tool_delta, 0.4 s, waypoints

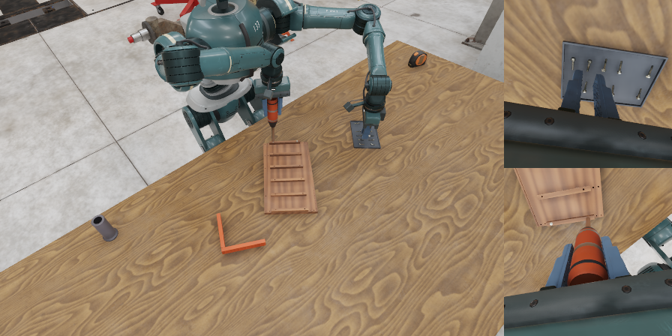R 23 679 820, 0 100 0, -100 0 -6, 36. L 363 810 824, 0 100 0, 18 0 98, 17. Base. Camera 851, -5 76 64, 100 7 0

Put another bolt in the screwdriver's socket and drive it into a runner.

R500500505500500500464 L500500500501500499500 B500500500
